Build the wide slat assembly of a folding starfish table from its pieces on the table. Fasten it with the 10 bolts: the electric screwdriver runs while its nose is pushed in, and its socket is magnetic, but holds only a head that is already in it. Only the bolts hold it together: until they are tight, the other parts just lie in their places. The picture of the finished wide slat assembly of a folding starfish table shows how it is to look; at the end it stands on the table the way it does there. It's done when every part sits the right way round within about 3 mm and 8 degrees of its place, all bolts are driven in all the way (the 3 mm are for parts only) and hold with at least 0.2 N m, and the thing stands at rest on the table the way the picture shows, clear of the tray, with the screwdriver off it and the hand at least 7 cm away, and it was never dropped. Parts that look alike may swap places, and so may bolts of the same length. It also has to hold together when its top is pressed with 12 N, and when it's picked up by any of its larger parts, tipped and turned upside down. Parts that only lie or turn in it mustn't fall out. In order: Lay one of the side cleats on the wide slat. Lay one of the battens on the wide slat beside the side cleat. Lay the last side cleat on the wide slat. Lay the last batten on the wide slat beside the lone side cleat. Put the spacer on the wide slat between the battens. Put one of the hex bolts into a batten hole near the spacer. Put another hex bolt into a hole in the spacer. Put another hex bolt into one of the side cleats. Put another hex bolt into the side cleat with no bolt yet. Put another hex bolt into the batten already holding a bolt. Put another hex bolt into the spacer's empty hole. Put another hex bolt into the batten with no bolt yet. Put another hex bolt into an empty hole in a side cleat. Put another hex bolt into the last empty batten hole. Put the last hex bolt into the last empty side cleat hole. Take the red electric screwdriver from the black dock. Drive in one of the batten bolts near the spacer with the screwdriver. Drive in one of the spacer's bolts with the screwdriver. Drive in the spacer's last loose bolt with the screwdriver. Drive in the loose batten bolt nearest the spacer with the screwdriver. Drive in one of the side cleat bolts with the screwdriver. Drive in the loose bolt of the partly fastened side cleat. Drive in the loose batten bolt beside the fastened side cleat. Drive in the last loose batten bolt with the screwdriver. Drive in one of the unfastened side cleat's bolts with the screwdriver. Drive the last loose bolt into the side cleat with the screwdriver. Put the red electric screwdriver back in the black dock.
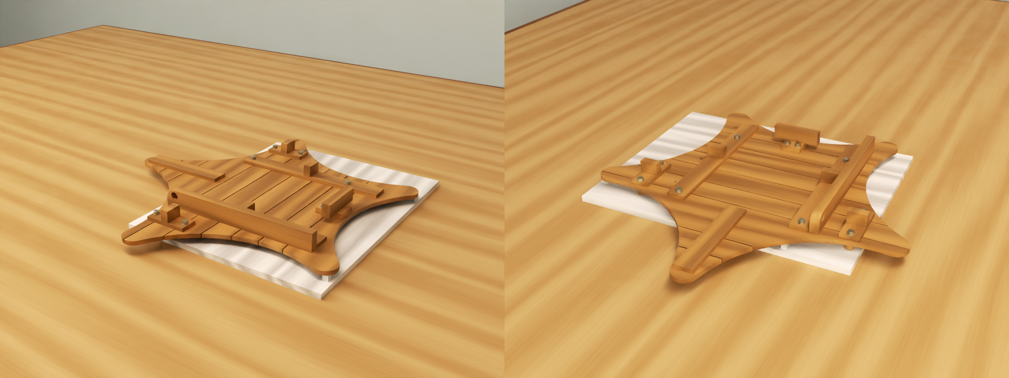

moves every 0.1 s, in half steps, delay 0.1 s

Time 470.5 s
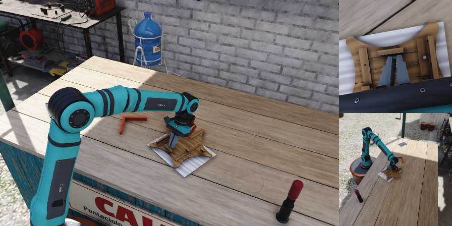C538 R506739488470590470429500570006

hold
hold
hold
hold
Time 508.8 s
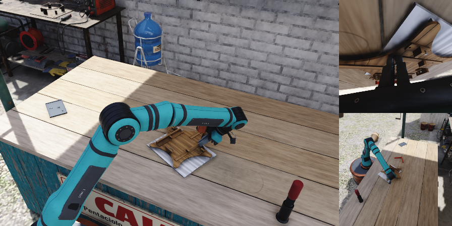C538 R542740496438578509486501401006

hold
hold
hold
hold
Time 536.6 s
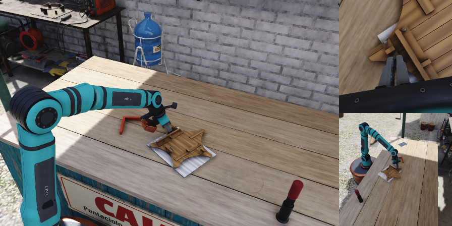C538 R505739521539591515537499407006

hold
R498498499
hold
hold
hold
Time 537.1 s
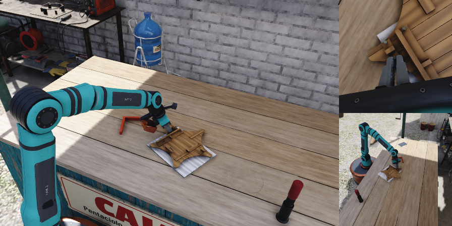C538 R505740521539591515537499407006

hold
hold
hold
hold
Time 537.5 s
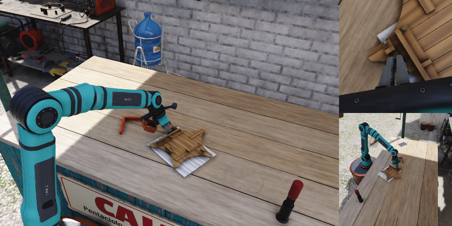C538 R505740521539591515537499407006

hold
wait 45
R498498499500500500514
R498498499500500500505
hold
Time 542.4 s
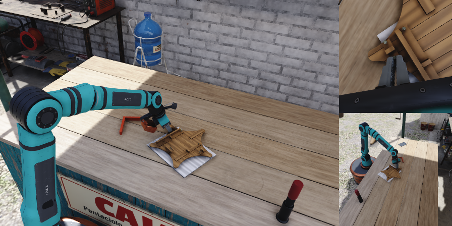C538 R505740521539591515537499407007

hold
R499496497
R498492499
R494490500
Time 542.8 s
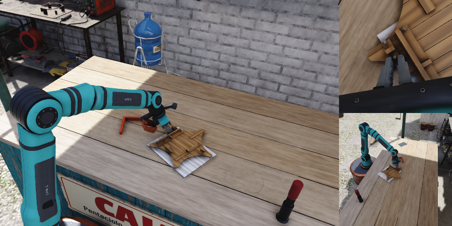C538 R505740521539591515537499407011

R483486504499500502500
R466482510498502506500
R443478518497502512500
R421474525495502517509
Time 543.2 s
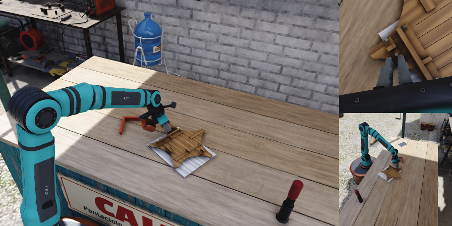C538 R504738521539591514537499407011

R398476529493504523500
R383482532492504527500
R371486534489504530500
R368488534489504530500
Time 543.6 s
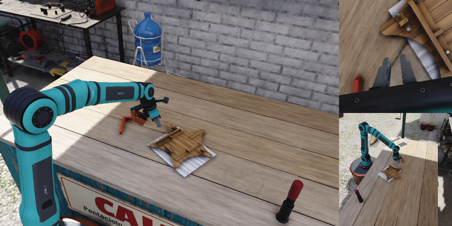C538 R488734526528596510535500406020

R362488535489504530500
R358490536491504531500
R357492539491504533500
R360494539491504533500
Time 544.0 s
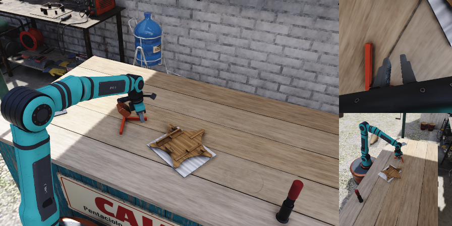C538 R465733532512599504532500405020

R363496539489504532500
R364498536489504532500
R366500537492504533500
R367500538492504533500
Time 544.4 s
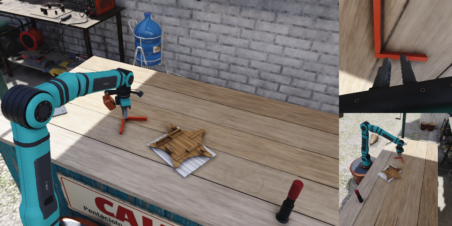C538 R442732539494600498530500405020

R367500537492504533500
R364500537490504533500
R364502537493504531500
R362502540493504531500
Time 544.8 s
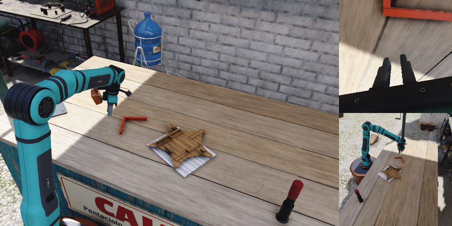C538 R420732545476597493528500404020

R363502539493504531500
R363502537491504533500
R365502534491504533500
R365502533493506533500
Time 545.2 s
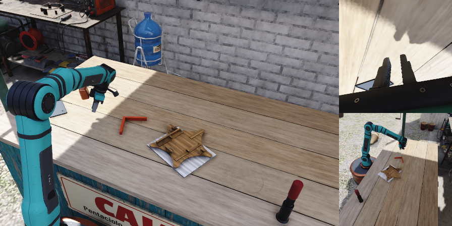C538 R397733552460591489525500403020

R363504536494506533500
R361506536494506533500
R364508536494504534500
R369508534494504534500
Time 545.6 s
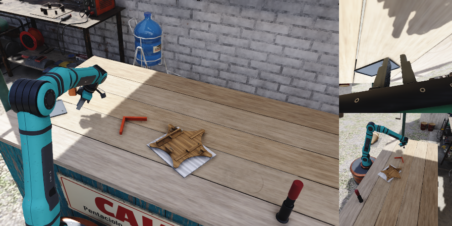C538 R374734558444582487523500403020

R374510534495504532500
R374514534495504532500
R381518532496504530500
R394518527494504527500
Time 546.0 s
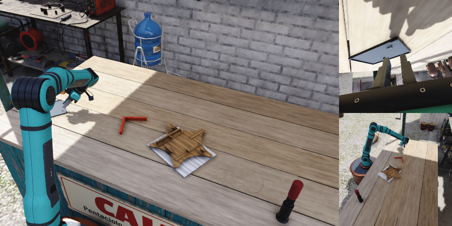C538 R352736564430570485521500402020

R416514522496504522500
R439512519497504516500
R463510511
R482508507501502506500
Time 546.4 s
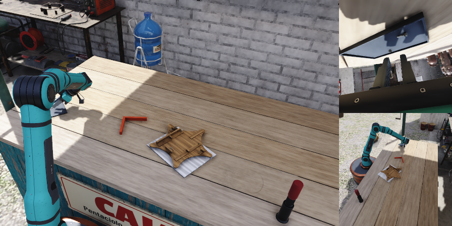C538 R337738568422561485519500402020

hold
hold
hold
hold
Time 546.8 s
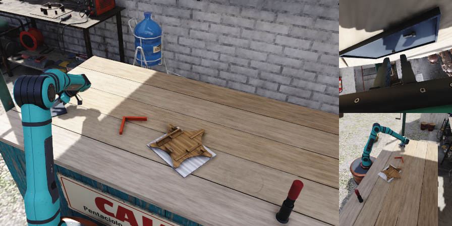C538 R334740569420558486518500402020

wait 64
R500498498500500500491
R496500497
R492504497500498500500
R490508496
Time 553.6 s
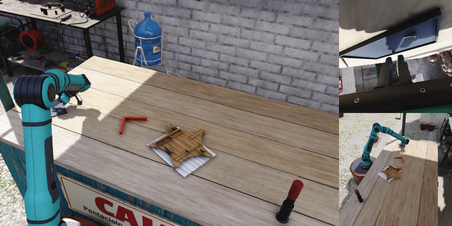C538 R333740569420558486518500402011

R491512496500496502500
R494512497
R496512497
R500506498500500500500
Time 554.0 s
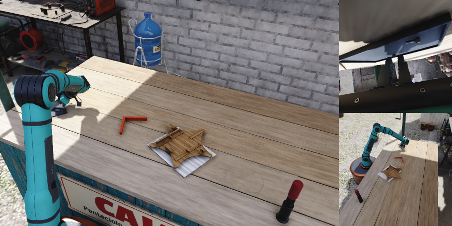C538 R332742569420557484520500402011

R500502498500500500489
hold
hold
hold
hold
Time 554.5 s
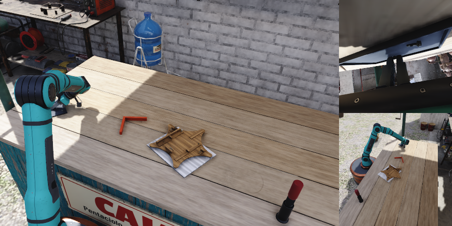C538 R332743569419557484520500402006

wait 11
R500496498
R503494496
R510488492500502498500
R524484482501502494500
R542480471502504490500
R562480463503504486500
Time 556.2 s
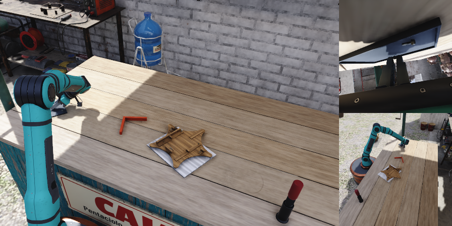C538 R334742568420558485519500402006

R585482457502506480500
R604484453502508476500
R614482448502510474500
R618478443504510474500
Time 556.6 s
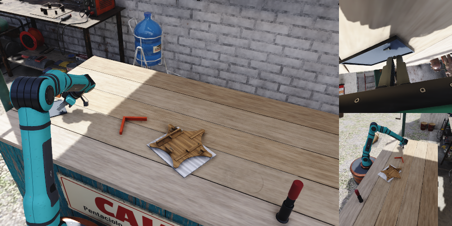C538 R348740561427567488515499401006

R617478441504510472500
R614480441503508472500
R617484440503508472500
R620488437503508472500
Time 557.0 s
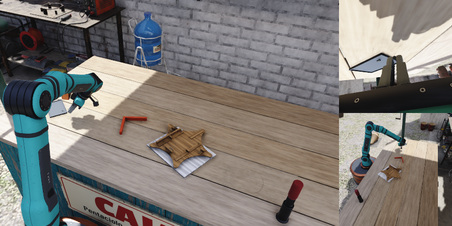C538 R368736551437577494509500400006

R626490434500510470500
R627490435500510470500
R628490435500510470500
R629492435501510472500
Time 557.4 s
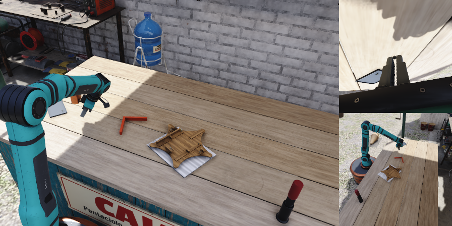C538 R389735541450586498503499400006

R628492435501510472500
R625490435500510472500
R626488437498510470500
R625490439497510470500
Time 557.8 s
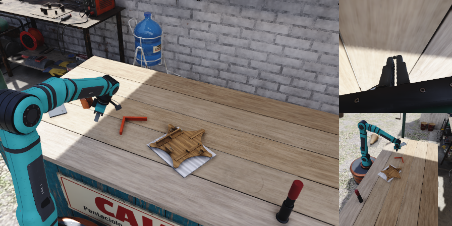C538 R410734530464593501497500400006

R626492442497510470500
R627494440498510470500
R628494437498510470500
R629494434498510470500
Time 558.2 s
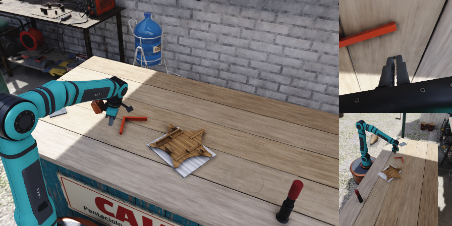C538 R431733520479598502492500400006

R630492433495510472500
R631492431495510472500
R630494429494510470500
R629496428496510470500
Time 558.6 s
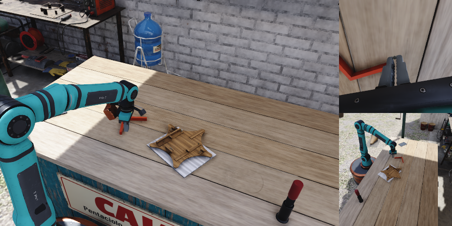C538 R453732509494600500486500401006

R627494428495510470500
R624492430495510470500
R624492431493510471500
R623494433492510471500
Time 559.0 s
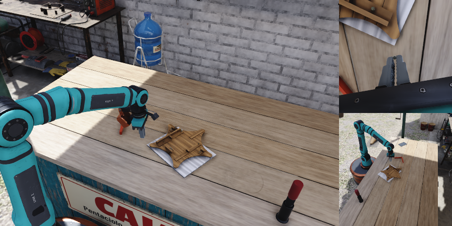C538 R475732497511599498480500402006

R625496433492510473500
R622498433494510473500
R620498436493510473500
R618500438493510473500
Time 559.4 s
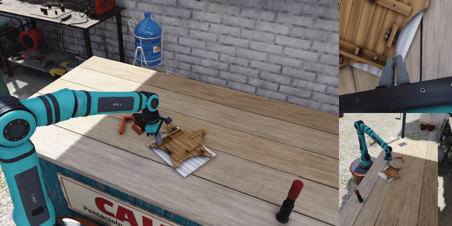C538 R493731488523597494475500403006

R606504446493508475500
R589512455494506479500
R563520466495504483500
R542528479496504489500
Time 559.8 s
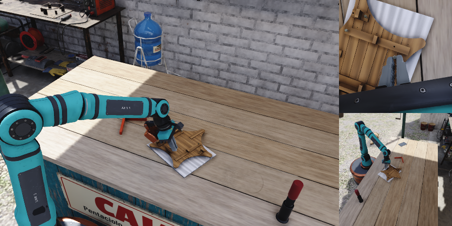C538 R511732478536593489470500405006

R522526489
R509520495
hold
R500504500
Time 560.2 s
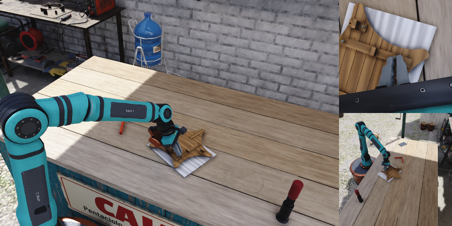C538 R517737475540591487468500405006

hold
hold
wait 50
R496498501
R493498504
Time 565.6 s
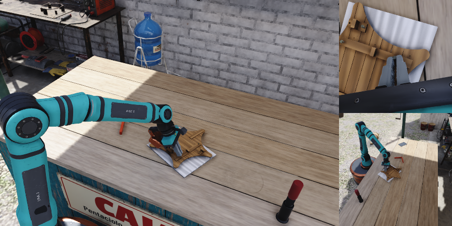C538 R517738475540591487468500405006

R493500504
R494502502
hold
R497502499
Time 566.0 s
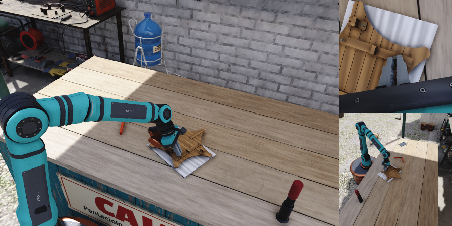C538 R517738476540591487468500405006

R497502499
R497504499
hold
hold
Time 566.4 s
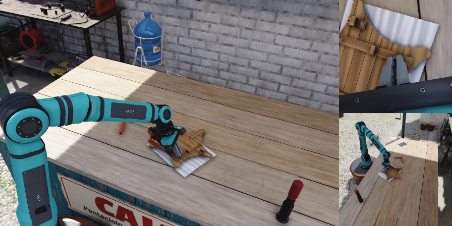C538 R516739476540590487468500405006

hold
hold
hold
hold
hold
